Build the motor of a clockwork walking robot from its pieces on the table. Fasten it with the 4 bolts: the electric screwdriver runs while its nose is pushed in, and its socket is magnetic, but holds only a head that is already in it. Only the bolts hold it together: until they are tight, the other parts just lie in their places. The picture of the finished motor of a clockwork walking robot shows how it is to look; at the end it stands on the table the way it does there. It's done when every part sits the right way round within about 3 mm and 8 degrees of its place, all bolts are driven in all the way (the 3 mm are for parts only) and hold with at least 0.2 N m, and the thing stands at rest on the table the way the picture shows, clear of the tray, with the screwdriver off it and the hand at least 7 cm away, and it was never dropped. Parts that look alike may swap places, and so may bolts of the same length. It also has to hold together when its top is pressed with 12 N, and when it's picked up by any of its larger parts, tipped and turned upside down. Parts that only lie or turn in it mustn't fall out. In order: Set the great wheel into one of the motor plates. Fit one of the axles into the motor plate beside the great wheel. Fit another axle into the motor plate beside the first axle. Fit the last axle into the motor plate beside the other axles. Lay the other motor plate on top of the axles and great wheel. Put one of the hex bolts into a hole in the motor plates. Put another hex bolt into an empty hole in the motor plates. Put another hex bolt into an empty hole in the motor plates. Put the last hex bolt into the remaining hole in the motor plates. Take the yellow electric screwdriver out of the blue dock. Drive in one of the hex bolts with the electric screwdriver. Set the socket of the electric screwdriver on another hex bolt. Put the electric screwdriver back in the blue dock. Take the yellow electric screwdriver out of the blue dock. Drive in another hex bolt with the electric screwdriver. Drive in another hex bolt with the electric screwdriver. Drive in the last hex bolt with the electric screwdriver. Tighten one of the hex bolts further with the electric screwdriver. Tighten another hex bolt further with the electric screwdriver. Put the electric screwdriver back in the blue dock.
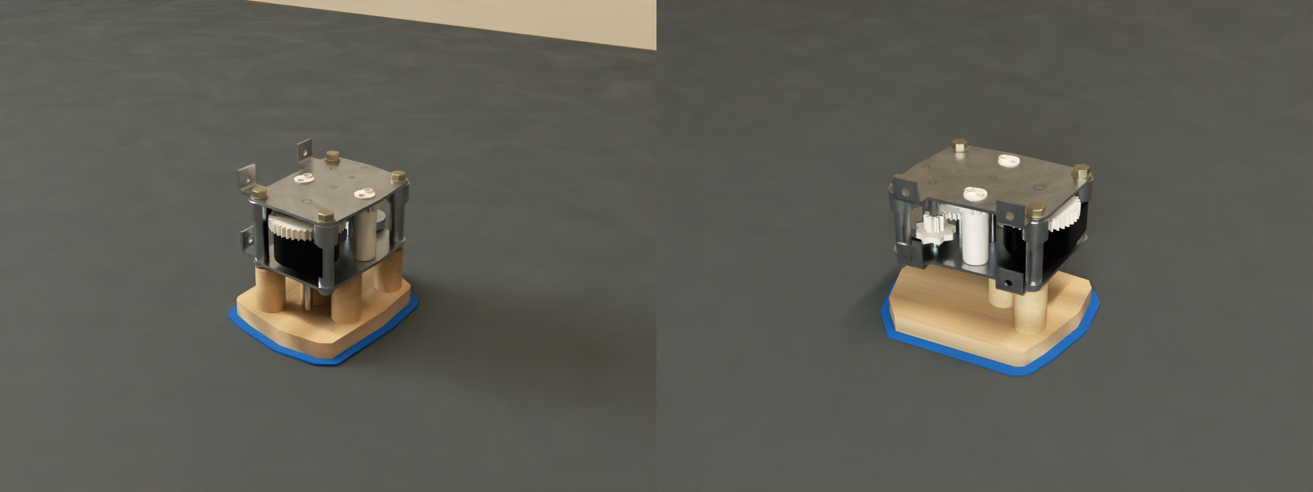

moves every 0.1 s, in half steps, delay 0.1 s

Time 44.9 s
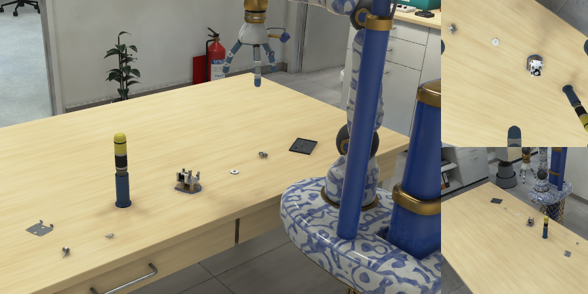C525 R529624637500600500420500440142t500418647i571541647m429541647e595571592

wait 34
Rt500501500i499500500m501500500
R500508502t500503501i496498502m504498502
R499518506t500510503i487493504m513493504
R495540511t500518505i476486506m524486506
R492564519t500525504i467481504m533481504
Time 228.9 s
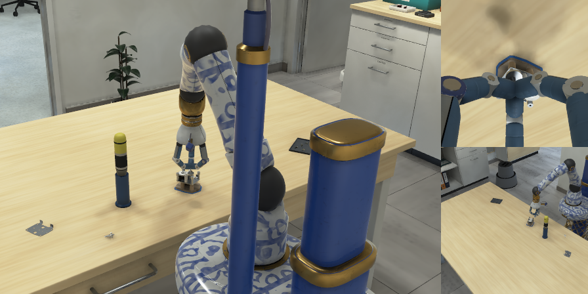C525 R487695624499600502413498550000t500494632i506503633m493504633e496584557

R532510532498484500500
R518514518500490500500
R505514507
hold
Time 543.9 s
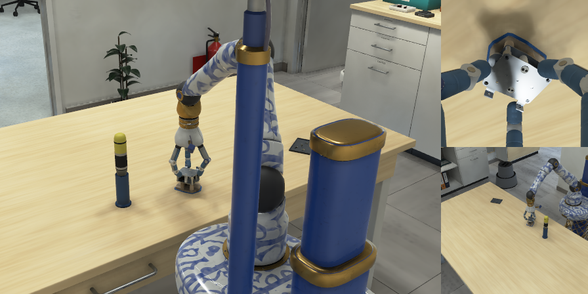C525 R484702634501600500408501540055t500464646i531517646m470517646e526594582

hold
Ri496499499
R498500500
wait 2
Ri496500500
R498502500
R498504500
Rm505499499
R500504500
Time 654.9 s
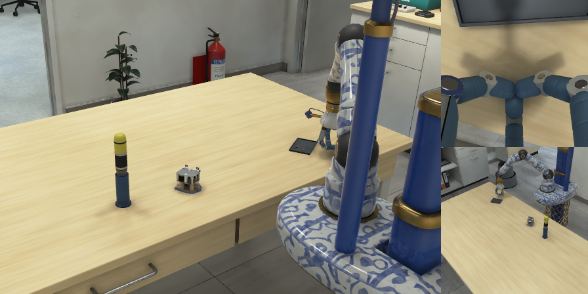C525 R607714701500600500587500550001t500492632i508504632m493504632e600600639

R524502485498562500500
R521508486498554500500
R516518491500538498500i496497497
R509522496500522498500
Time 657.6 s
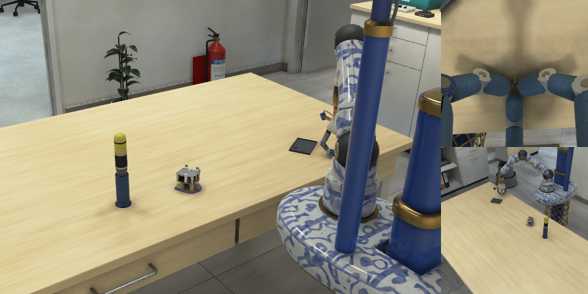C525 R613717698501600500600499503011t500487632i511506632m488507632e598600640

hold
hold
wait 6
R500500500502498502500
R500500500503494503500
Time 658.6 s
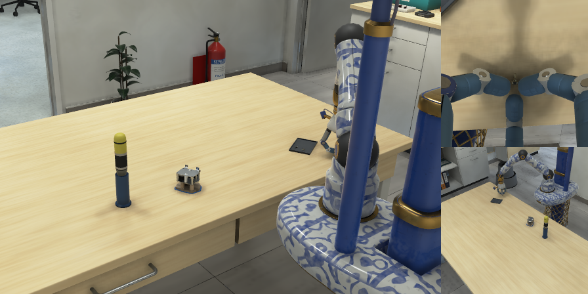C525 R613716698500600500600500503011t500487632i511506632m488507632e597599639

R502498500505484503500
R502496498507470504500
R503494497511460505500
R503494495515450505500
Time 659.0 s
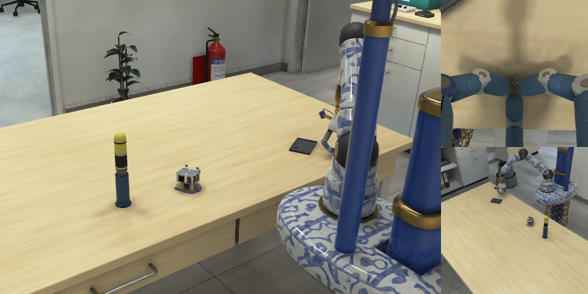C525 R613716698497600504598502519011t500487632i511506632m488507632e600598638

R503494495519444506500
R503494497521442505500e560484470
R503492497522444503500
R503492497522444501500
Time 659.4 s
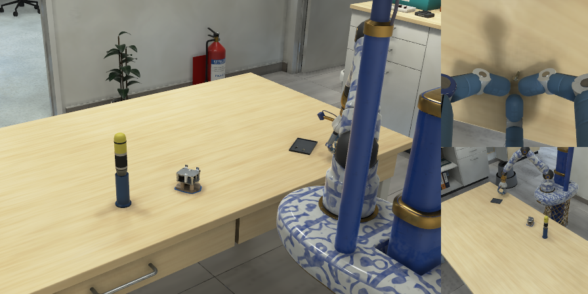C525 R613714697490598516582499557011t500487632i511506632m488507632e610595632

R503494497523448499500
R503496497521454498500
R503496497517464498500
R500498498511476498500
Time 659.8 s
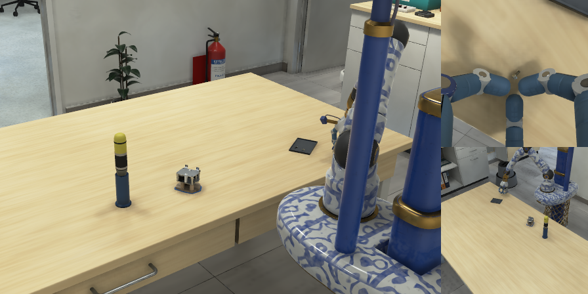C525 R613713697484595526556487582011t500487632i511506632m488507632e621593627

R500498500506488499500
R500500500502496500500
hold
hold
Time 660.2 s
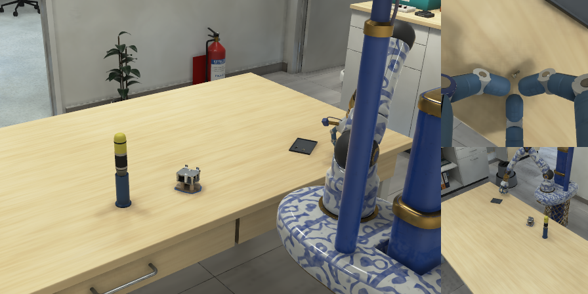C525 R613713697482594529549483586011t500487632i511506632m488507632e625593625

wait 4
R498506502
R495512505500504500500
R494520509500506500500
R496522509500504500500
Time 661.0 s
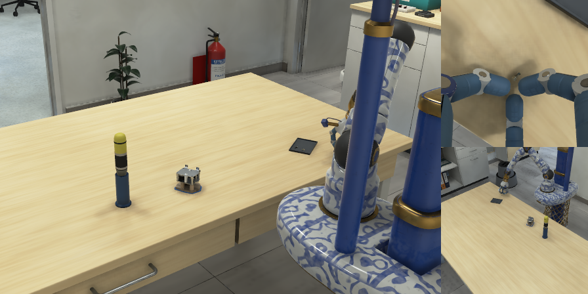C525 R613714697482594529550483585011t500487632i511506632m488507632e624594626

R497518505
R500510502
R500504500
R500502500
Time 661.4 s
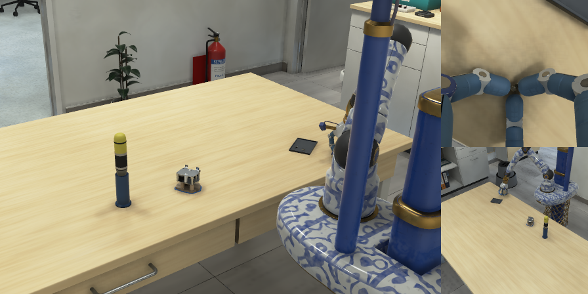C525 R612718699483594529551484584011t500487632i511506632m488507632e624596629

Ri501501501
Rt500499501
Rm499501501
hold
Rt500503501i497498500m502499501
R500502500t500504501i495497500m504498501
R500504500t500504500
Rt500505500i495497500m504497500
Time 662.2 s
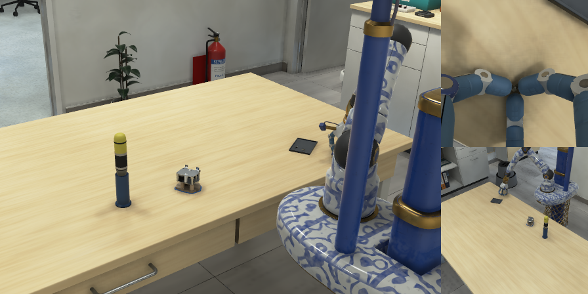C525 R612718698483594529551483584007t500489633i510506633m490506633e624596629

Rt500504500i495497499m504497500
Rt500499500i499499499m500499500
Rt500501498i497498497m503498497
hold
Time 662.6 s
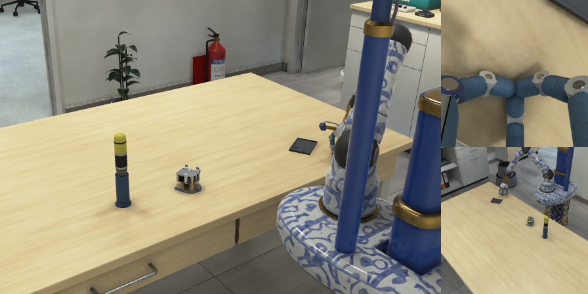C525 R612718698483594529551483584001t500492633i507504633m493505633e624596629

Rm502498498
Ri498499499
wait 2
Ri498500500
hold
R500498500
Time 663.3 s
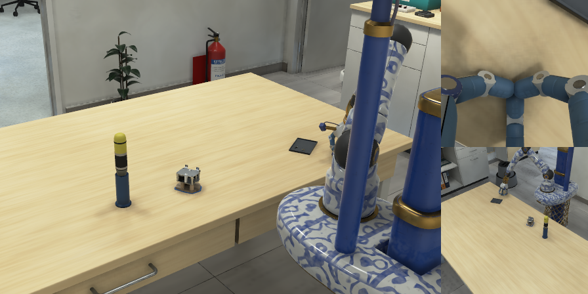C525 R612718698483594529551483584001t500491632i507504632m493505632e624597629

R500494500i499499500
R500488502
R500486502
R500488500i498499499
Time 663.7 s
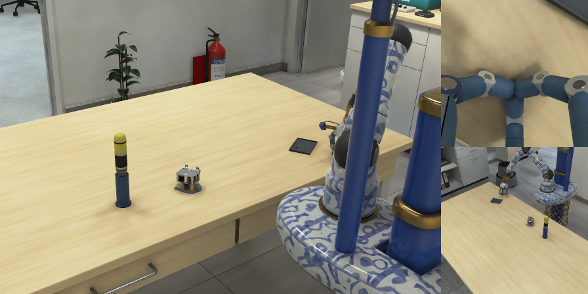C525 R612717699483594529551483584001t500491632i507504632m493504632e624596628

hold
R500498500
hold
hold
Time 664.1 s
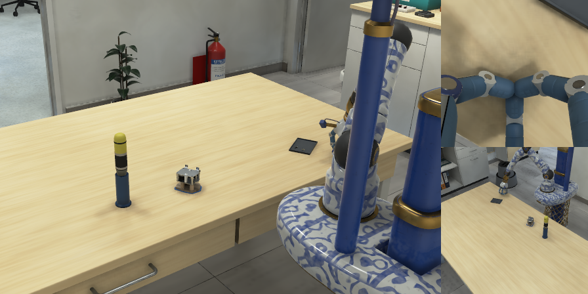C525 R612715699483594529551483584000t500491632i507504633m493504632e624595627

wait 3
R500496500t500503499i497499498m503499498
R500488500t500505497i493496495m507496495
R500476500t500508494i489494491m511494491
R500454498t500508494i488493491m512493491
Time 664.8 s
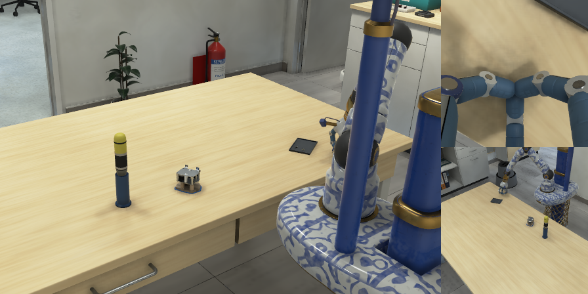C525 R612714699483594529551483584000t500492632i507504633m493504632e623594627

R498432498
R483420492498500500500
R465422484497500497500i488494490
R437452472493500494500t500509493
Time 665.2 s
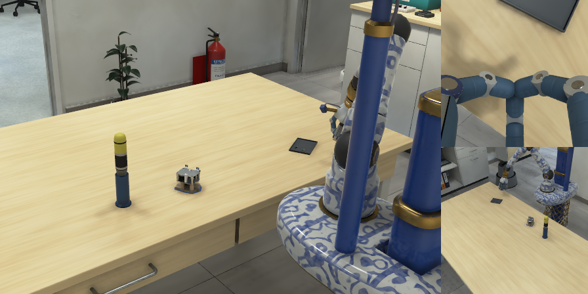C525 R610699697483594529551484584000t500492632i507504633m494504632e619587620

R414482463492500492500
R406498461492500492500
R405500459490500492500
R405498459490500492500e447490488
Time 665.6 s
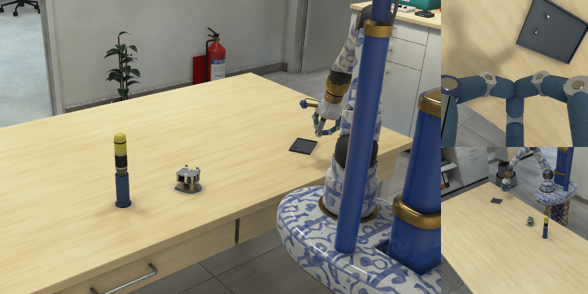C525 R592695689489597524551485585000t500492632i507504633m494504632e605581614

R405498459492500492500
R405498459492502492500
R405498459490500492500
R405498459490500492500
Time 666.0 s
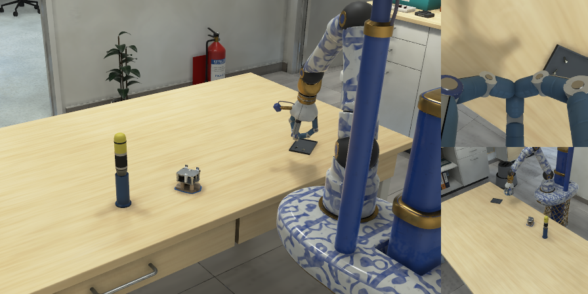C525 R572695680495598517550487585000t500492632i507504633m494504632e594579612

R404500460490500492500
R405500459490500492500m511494490
R407500459492500492500
R407500459492500492500
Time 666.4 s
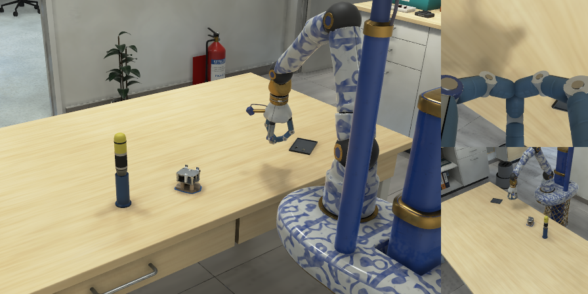C525 R551695671502599510550490586000t500492632i507504633m494504632e584580612

R404500460492500492500
R405502459490500492500m511494491e455520517
R407502457490500492500
R407500459491500494500
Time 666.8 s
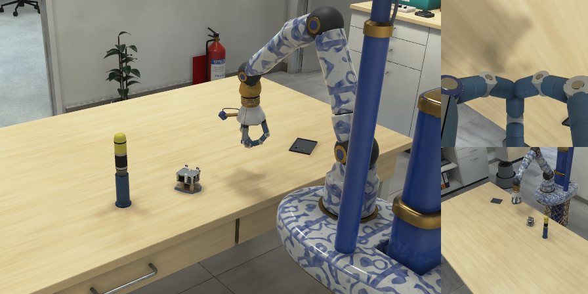C525 R531695662509600503549492587000t500492632i507504633m494504632e573583614

R403500458491500494500
R405500459492500492500
R407502459492500492500
R407502459492500492500
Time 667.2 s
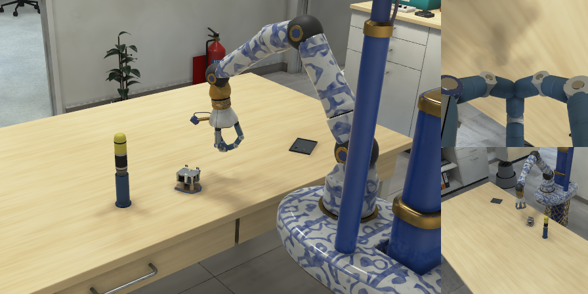C525 R511695653515599497549495587000t500492632i506504633m494504632e561589616

R407502459490500492500
R405502459491500494500
R409502459491500494500
R422508464493500494500e442562504
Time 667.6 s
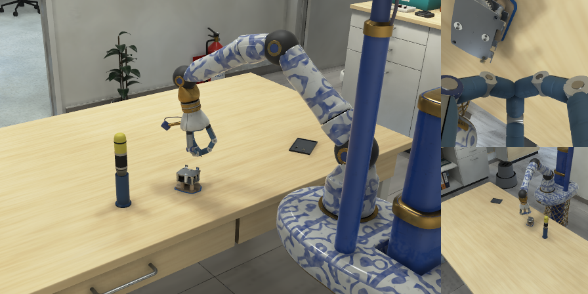C525 R490695644521597490549498587000t500492632i506504633m494504632e546600618

R437520472495502495500
R463524484
R489524494498500500500
R502514500
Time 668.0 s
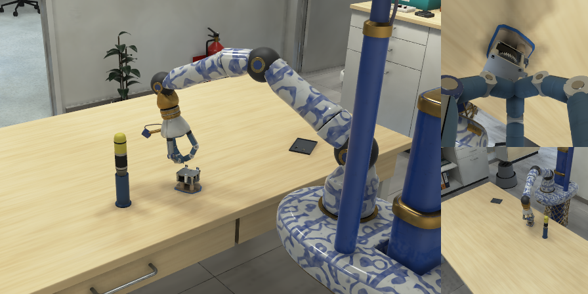C525 R479699639525596487549499587000t500492632i506504633m494504632e535612618

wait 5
R500500500
hold
hold
hold
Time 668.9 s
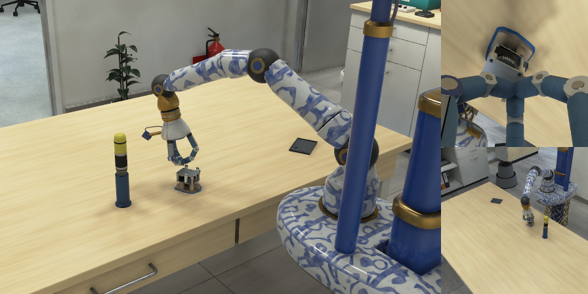C525 R479700639525596487549500587000t500492632i506504633m494505632e535613618

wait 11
Rm511495491
hold
hold
R500502500
R500506502
R500510502502500502500
R500510502
hold
